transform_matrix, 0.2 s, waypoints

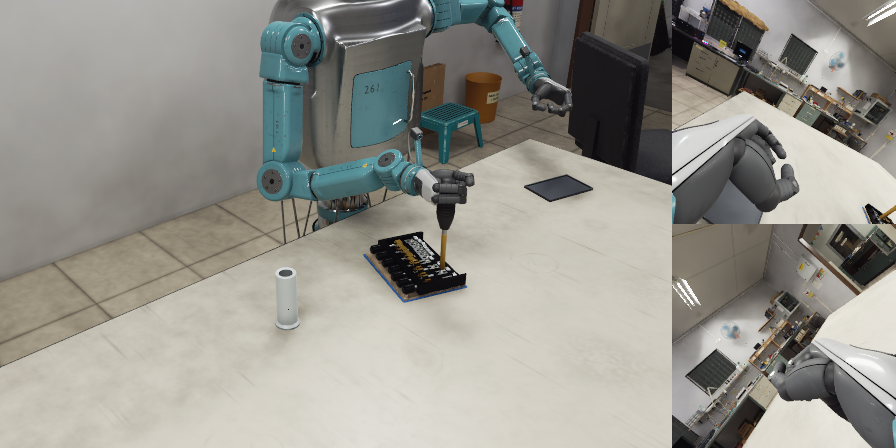R 608 -203 219, 86 50 7, 50 -87 2, 0, tips 36 63 103, 20 34 72, 6 33 71. L 420 304 200, 32 -90 -30, -94 -34 2, 3, tips 17 -34 107, 18 -60 108, 7 -43 74. Base. Camera 1350 -1232 823, -65 58 -48, 67 75 0
right matrix: -0.073 0.501 0.862 0.608 -0.016 -0.865 0.501 -0.203 0.997 0.023 0.071 0.219; gripper: 0.000; thumb: 0.036 0.063 0.103; index: 0.020 0.034 0.072; middle: 0.006 0.033 0.071
left matrix: 0.120 -0.941 0.316 0.420 -0.279 -0.337 -0.899 0.304 0.953 0.020 -0.303 0.200; gripper: 0.003; thumb: 0.017 -0.034 0.107; index: 0.018 -0.060 0.108; middle: 0.007 -0.043 0.074
base: 0.000 0.000 0.000

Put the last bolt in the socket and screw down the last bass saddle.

right matrix: -0.061 0.496 0.866 0.607 -0.017 -0.868 0.496 -0.208 0.998 0.016 0.062 0.217; thumb: 0.034 0.066 0.101; index: 0.022 0.045 0.056; middle: 0.005 0.044 0.056
left matrix: 0.122 -0.943 0.309 0.419 -0.275 -0.331 -0.903 0.303 0.954 0.025 -0.300 0.201
